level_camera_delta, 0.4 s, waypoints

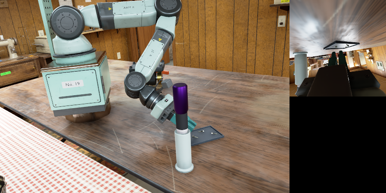R 105 369 684, 73 56 -39, 48 0 88, 11. Camera 408, -4 35 94, 99 10 0

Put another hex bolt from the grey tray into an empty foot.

R506516496500502500500
